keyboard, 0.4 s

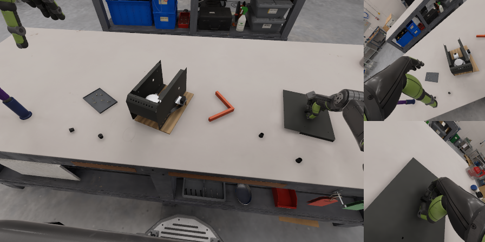R 563 587 487, 1 100 2, 32 -2 95, 7, tips 17 31 107, 18 63 108, 6 44 74, -10 40 66, -21 39 60. L -278 153 352, 0 100 0, -11 0 -99, 96, tips 15 12 123, 21 -106 124, 4 -106 125, -13 -107 122, -28 -104 102. Base. Head 6 53. Camera 594, 0 80 60, 100 0 0

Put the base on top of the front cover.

R> x6 thumb 0 3 0 index 0 -6 0
